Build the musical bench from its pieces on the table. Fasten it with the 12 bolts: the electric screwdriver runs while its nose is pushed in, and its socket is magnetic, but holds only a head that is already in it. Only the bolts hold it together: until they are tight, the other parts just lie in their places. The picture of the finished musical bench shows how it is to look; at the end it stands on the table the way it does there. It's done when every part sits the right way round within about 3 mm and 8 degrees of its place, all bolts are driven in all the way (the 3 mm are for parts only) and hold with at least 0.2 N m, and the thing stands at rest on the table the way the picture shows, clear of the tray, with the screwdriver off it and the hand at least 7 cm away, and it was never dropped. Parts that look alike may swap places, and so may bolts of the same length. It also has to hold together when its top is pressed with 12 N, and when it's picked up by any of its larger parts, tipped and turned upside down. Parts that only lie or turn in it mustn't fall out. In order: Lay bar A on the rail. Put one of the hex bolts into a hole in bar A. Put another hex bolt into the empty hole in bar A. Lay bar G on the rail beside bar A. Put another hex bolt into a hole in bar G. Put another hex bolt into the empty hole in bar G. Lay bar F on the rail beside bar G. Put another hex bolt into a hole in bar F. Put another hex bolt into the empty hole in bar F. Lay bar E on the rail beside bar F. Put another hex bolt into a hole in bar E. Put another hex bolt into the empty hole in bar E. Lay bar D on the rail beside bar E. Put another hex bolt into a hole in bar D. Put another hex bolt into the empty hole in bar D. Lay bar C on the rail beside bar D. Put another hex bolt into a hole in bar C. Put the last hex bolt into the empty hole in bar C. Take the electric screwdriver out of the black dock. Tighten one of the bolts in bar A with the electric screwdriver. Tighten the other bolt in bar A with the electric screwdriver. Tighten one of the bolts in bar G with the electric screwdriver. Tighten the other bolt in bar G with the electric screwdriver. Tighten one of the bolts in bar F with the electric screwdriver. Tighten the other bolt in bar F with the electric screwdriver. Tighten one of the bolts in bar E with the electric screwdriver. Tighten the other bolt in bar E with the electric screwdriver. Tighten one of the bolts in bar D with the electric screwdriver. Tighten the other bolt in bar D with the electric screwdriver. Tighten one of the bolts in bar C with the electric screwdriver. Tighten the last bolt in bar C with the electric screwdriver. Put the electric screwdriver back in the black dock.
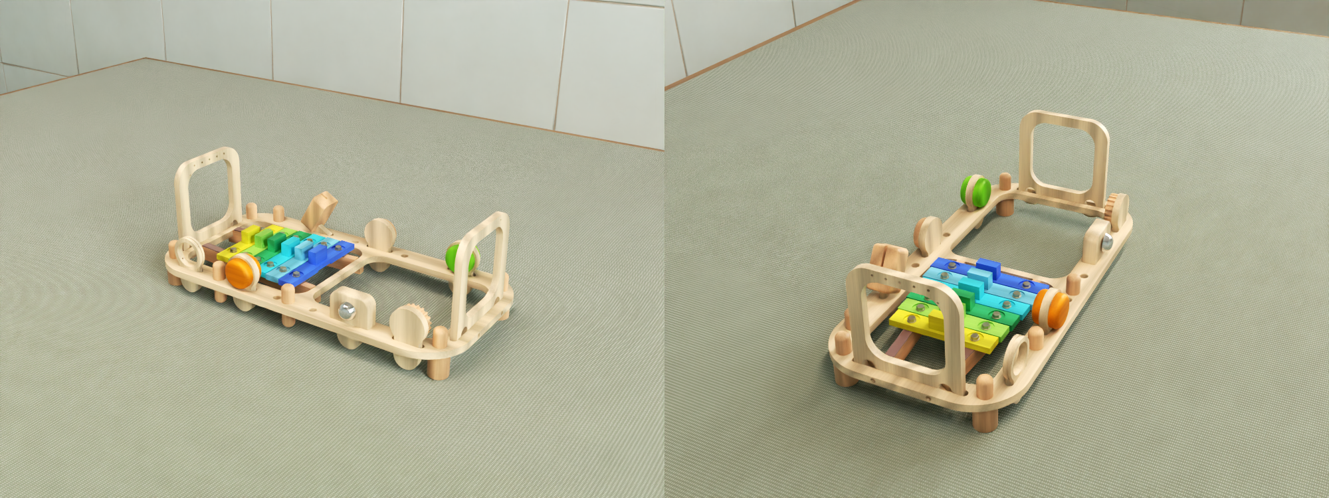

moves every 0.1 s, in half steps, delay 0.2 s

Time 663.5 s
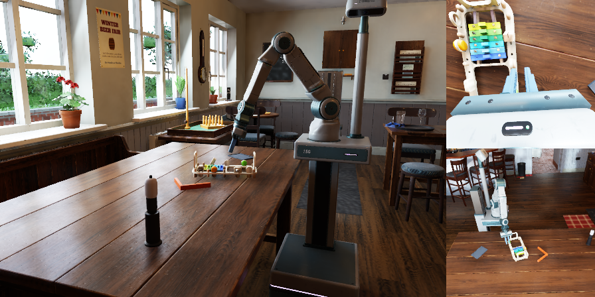C510 R512583677469595501502500600015e572449659

R549496596502496473500
R551498595503496471503
R551498597501496470500
R546498597501496470496
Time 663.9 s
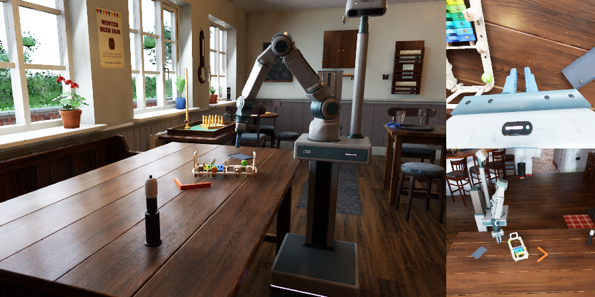C510 R522581695485599500500500600015e569451659

R546500597502496473500
R550506599502494473500e461536541
R551514597502494473500
R548522593501496475500
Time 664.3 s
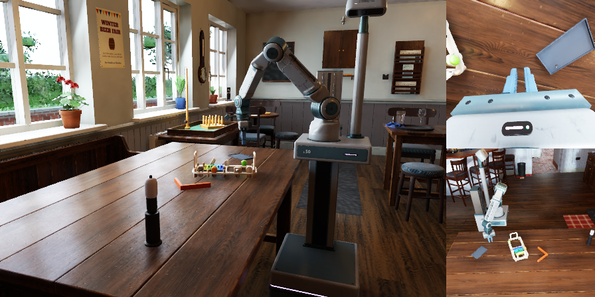C510 R534581719509600501496500600014e559459667

R540532584502498479500
R533544575503498482500
R525554552503496486500
R514556529502496490500
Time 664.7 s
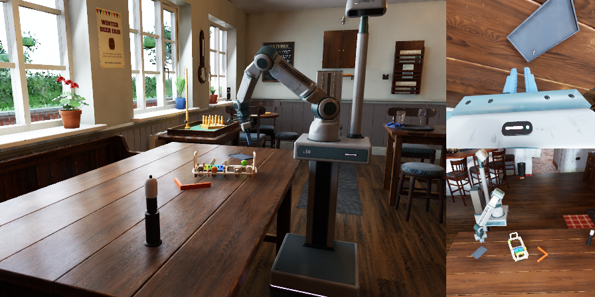C510 R543586738526597502493500600014e550471677

R506542511500498494500
R501528503501500496500
R498514499
R499506497
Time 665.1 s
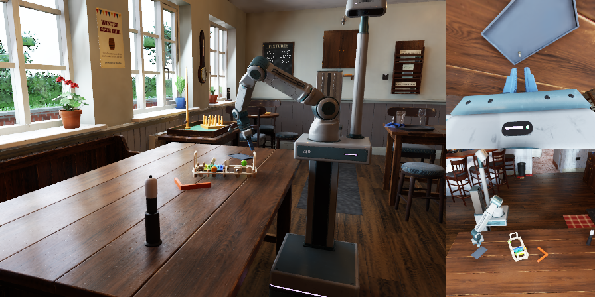C510 R546596744533594503491500600014e545480681

hold
hold
hold
hold
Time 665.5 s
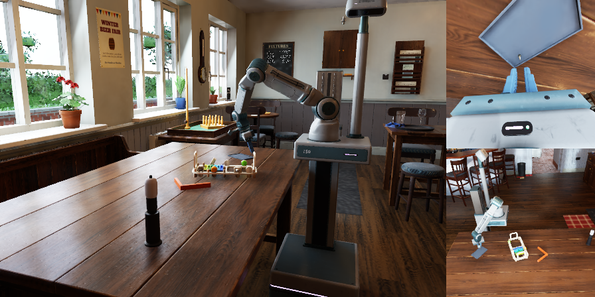C510 R546598743533594503491499600014e544481680

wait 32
R497500501500500496500
R496502500502500490500
R494504500503500482500
R494506498503498471500
R494506500503498465500
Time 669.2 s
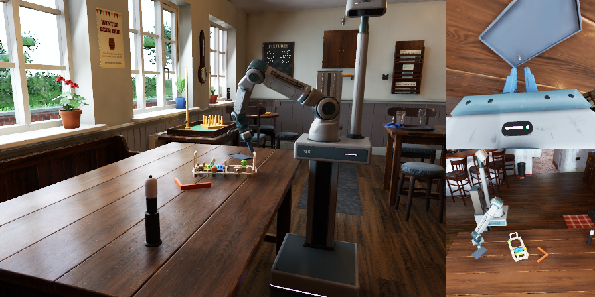C510 R546598743538593504491499600014e542485678

R494508500504498463500
R494508498504500463500
R494508498504500463500
R494508500503500469500
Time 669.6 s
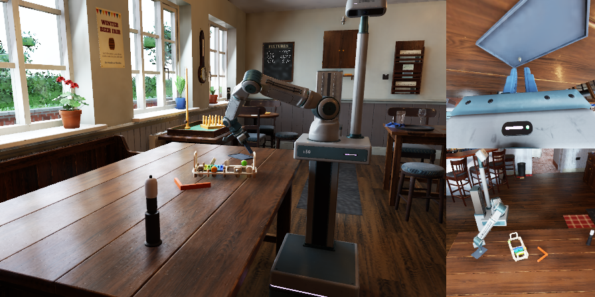C510 R545599743557582506490499600014e537496675

R495506502503498475500
R499504502500500483500
R500504500500500489500
R500506500500500494500
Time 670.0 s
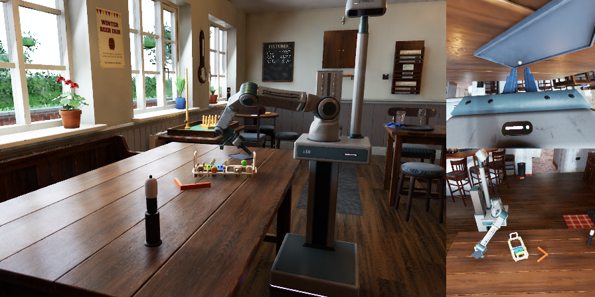C510 R543600743575565509489499599014e534512676

R500508500
R500510500
R500510500
R500508500
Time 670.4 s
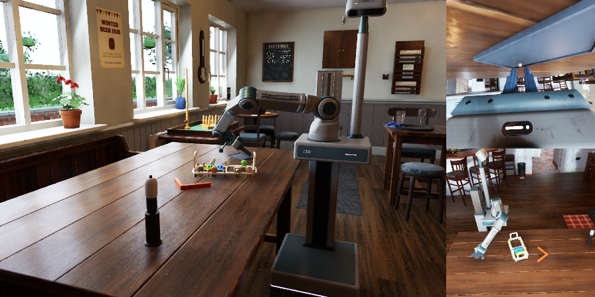C510 R543601743578562508490500599014e533515676

R500506500
R501506498
R501506498
hold
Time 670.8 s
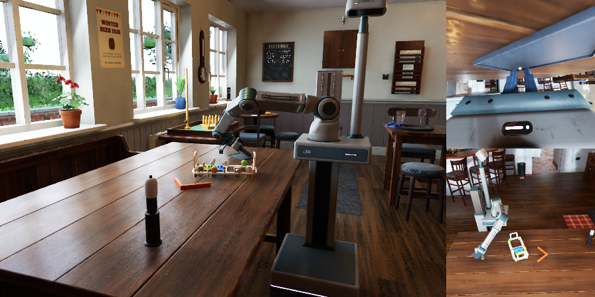C510 R543603743578562508490500599014e533516676

R500504500500500500496
hold
R500504500499500502497
R500504500499500502497
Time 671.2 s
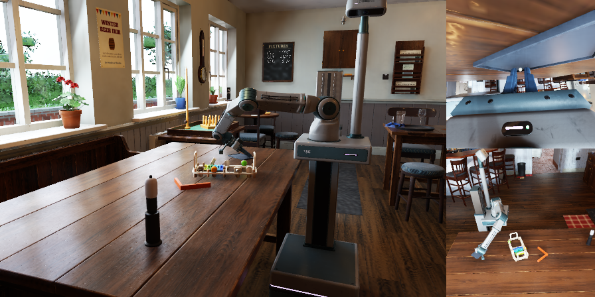C510 R543603743578562508490500599013e533516676

hold
R500504500500500500497
hold
hold
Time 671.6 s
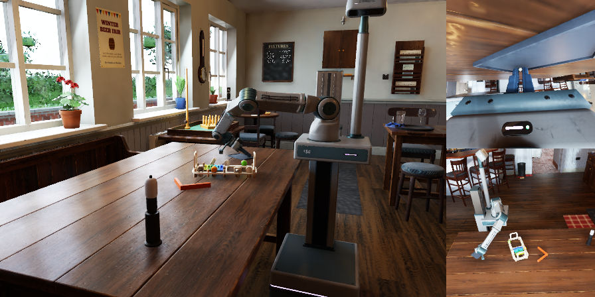C510 R543603743578562508490500599006e533516677

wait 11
R501492498499500502500
R501474496500500504500
R493454478500500511500
R483442455497502518500e514416465
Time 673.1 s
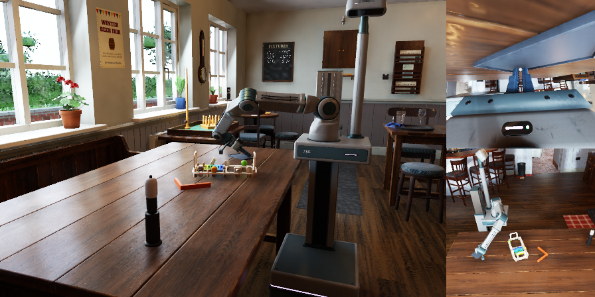C510 R543603743578562508490500599006e533516676

R472442429497502525500
R465450414497504529500
R462464399497504535500
R462474398498506540500
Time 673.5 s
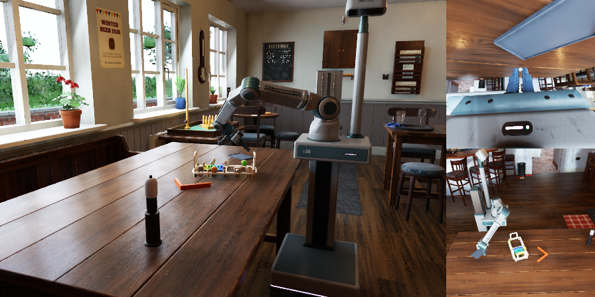C510 R539591732568573507491500600006e538495665

R462480393497506542500
R458482392496504544500
R457486389497504546500
R459488390498506549500
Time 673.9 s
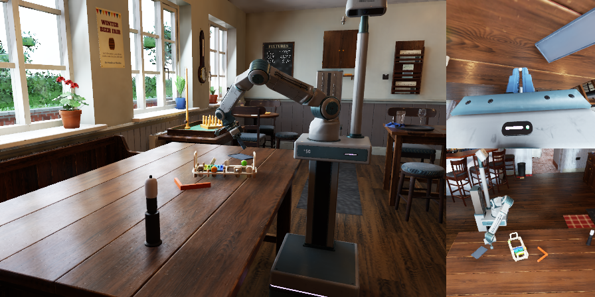C510 R532586713547588503494499600006e545481655

R460490392498506549500e571428465
R461492395498506549500
R459496396499506547500
R457500395500504545500
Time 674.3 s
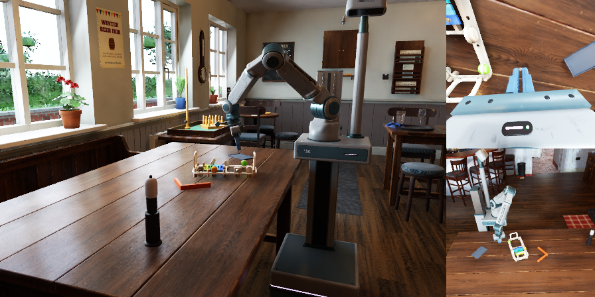C510 R522584689514599501498499600006e560464644

R457504395501504543500
R459508401499504540500
R469508424499504530500
R480506452500502517500
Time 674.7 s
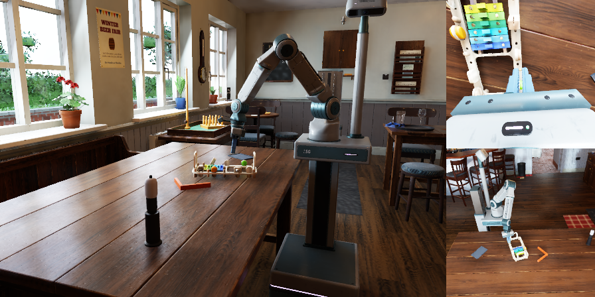C510 R512584664477597501503499600006e572455640

R485504466500500511500
R486504469500500511500
R488508470501502509500
R488510470501502509500e474498573
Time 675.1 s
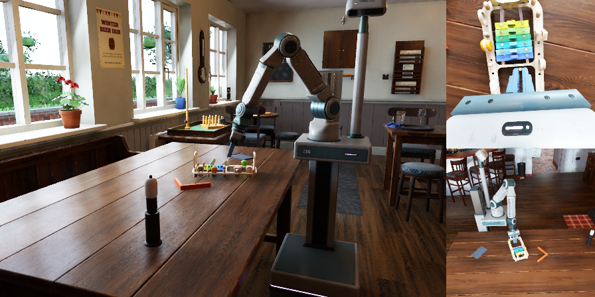C510 R508586654466594502504499600006e572454642

R484516464500500511500e459508602
R478518463499500513500
R484522470498500510500
R491520479
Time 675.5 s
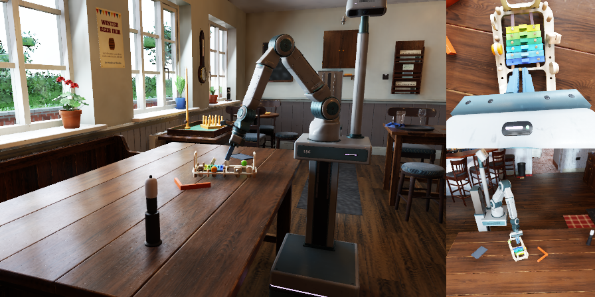C510 R504589647458591503505499600006e564455658

hold
R500504500
hold
hold
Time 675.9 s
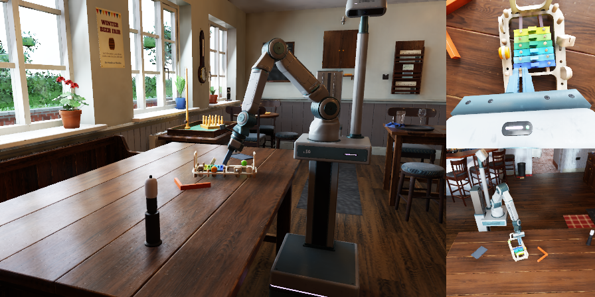C510 R502592643455589503505500600006e561458661

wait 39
R498502499
R494506500
R491510501
R493514502
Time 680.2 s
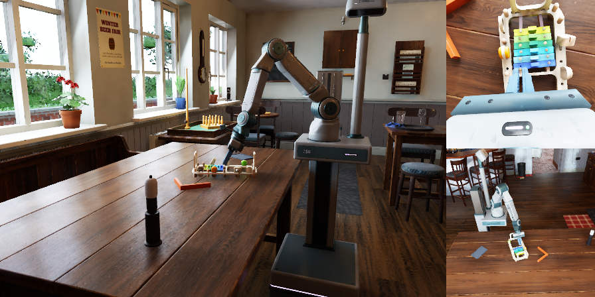C510 R502592643455589503505500600006e561459661

R495512502
R496508500
R498506499
R501506498
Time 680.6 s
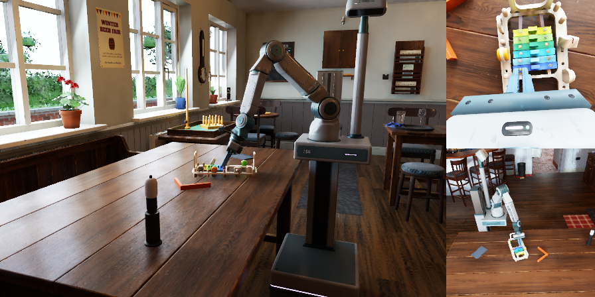C510 R501595644455589503505500600006e559461661

R502506501
R500506500
R500504500
R500502500
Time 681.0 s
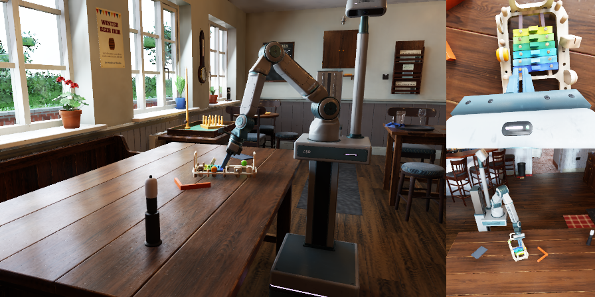C510 R501596644455589503505500600006e557462662

R502502501
hold
R500502500
R499502502
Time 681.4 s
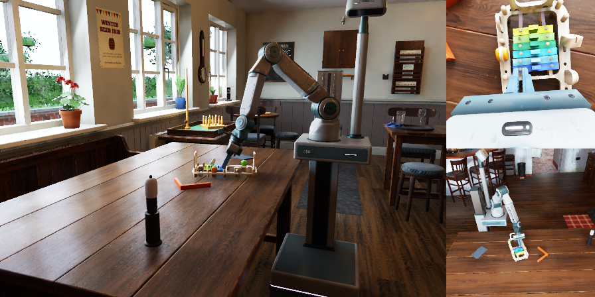C510 R501597644455589503505500600006e557462662

R497502501
R496500499
R500500496
R502500494
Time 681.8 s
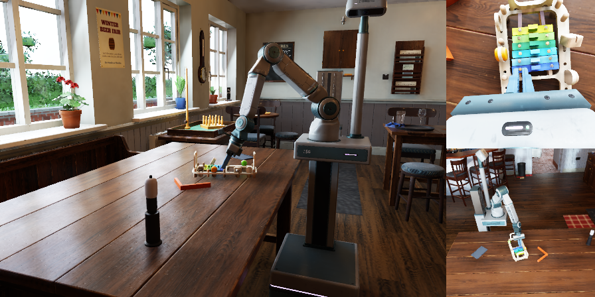C510 R500597644455589503505500600006e557463662

R503500497
R504500501
hold
R499500502
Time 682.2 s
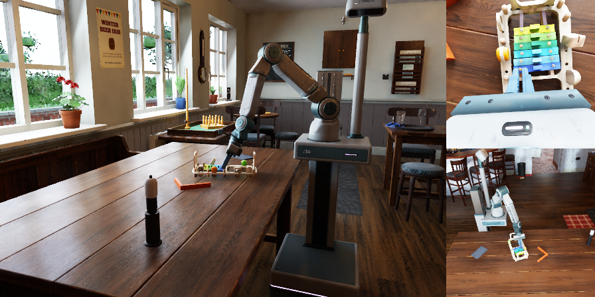C510 R501597643455589503505500600006e557463662

R496500500
R498502499
R500502500
hold
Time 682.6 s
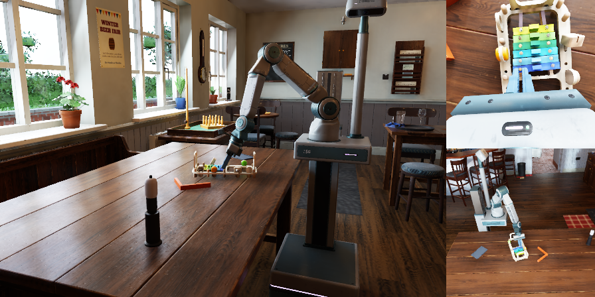C510 R500597643455589503505500600006e557463662

hold
hold
hold
hold
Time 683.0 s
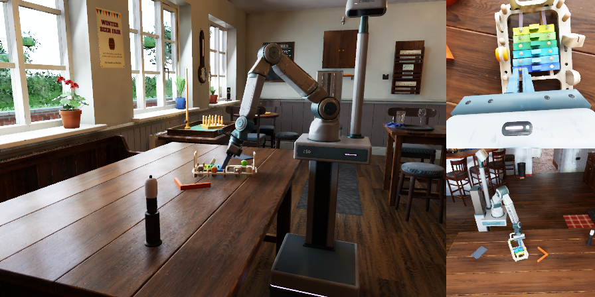C510 R500597643455589503505500600006e556463662

hold
hold
hold
hold
hold
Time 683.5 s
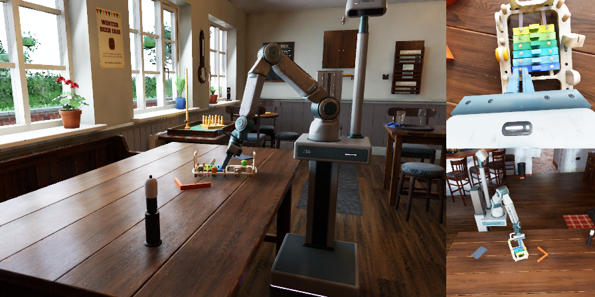C510 R500597643455589503505500600006e556463662

hold
hold
hold
hold
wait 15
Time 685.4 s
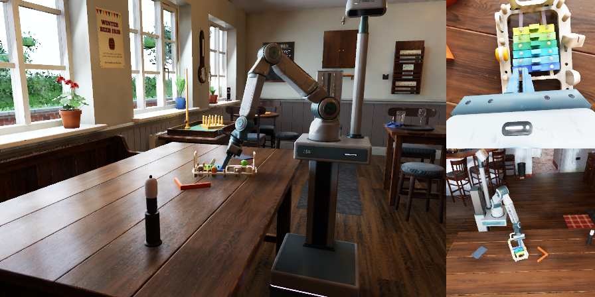C510 R500597643455589503505500600006e556463662

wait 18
R499502502
hold
R499502502
R500502500500500500505
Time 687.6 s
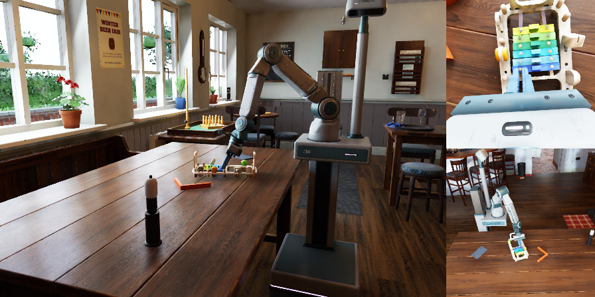C510 R500598644455589503505500600006e556463662

R500502500
hold
hold
R501496498
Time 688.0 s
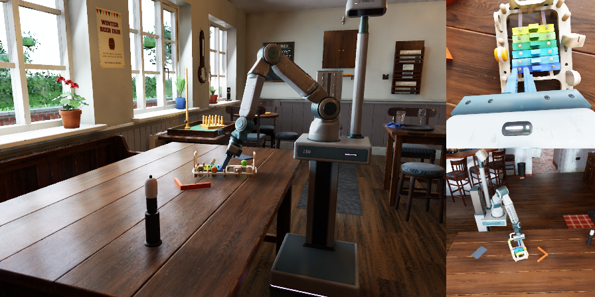C510 R500598644455589503505500600011e556463663

R501482496
R504462495500496500500
R507440494501488498500
R510428491501482496510
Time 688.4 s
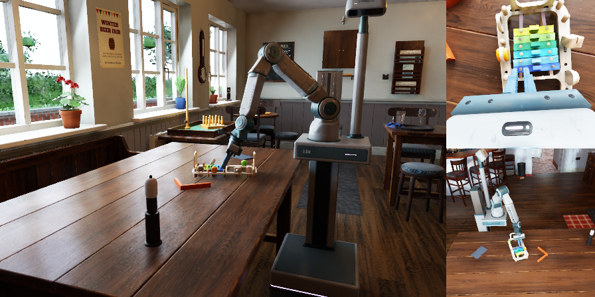C510 R500594643455589502504500600011e559460661

R505440487500482496500
R501458485500486496500e560482395
R498470489500490494500e549496401
R502470490502490494500
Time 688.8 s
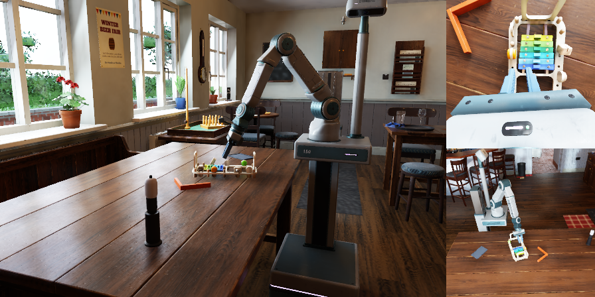C510 R502582641458591497492500600021e572452646

R501474496502490494500
R500474494501490492500
R502476490501490492500
R503460482502482488515
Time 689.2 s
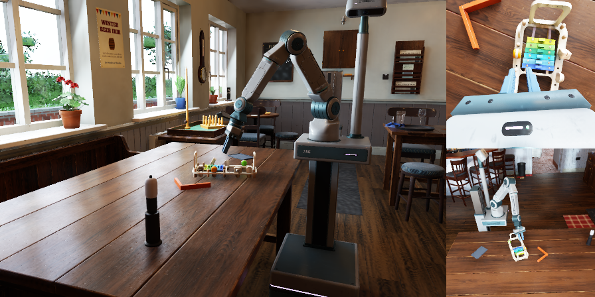C510 R502576639463593494484500599021e579452636

R503434469507468477500
R504416456513458466515
R504414452516454463500
R500416449517454468506
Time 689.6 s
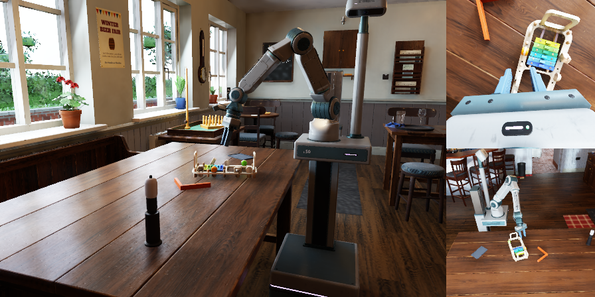C510 R503563632479597492464499593050e585451630

R498418444514452475500
R496424432509450487500
R490430425504450495500
R486440420501452498500
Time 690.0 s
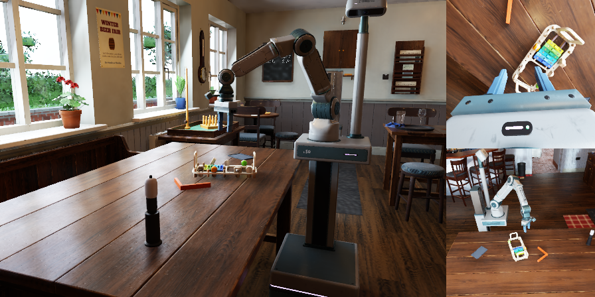C510 R503546621498600499434499575056e585453626

R484452414501454498500
R483470412500458500500
R484490413498464499500
R488510427498472499500
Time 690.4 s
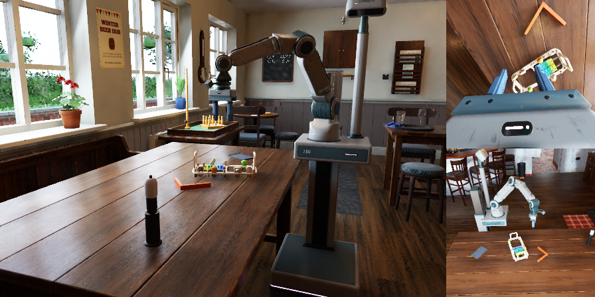C510 R500535603499600500413499548056e583456623

R489528444500480500500
R492532465500488500500
R496526483499494502500
R497516497497496501500
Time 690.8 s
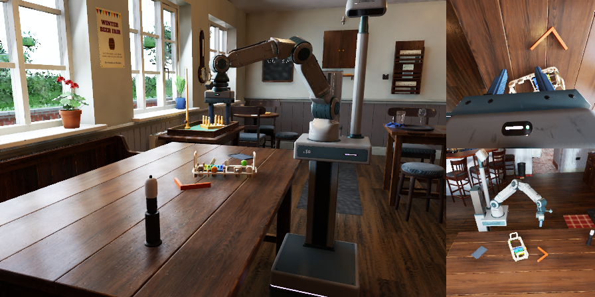C510 R497539590500600500406500534056e579463618

hold
R500500500
hold
hold
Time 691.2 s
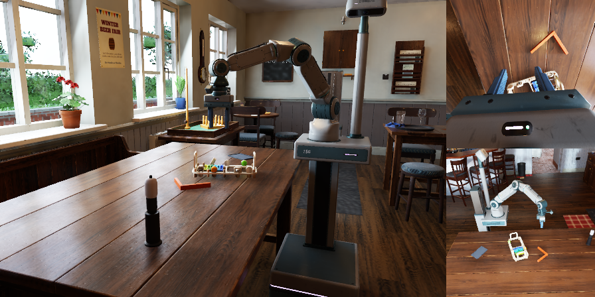C510 R497541590499600499405500532056e578463618

hold
B504500500
B512500500
B521500500
B529500501
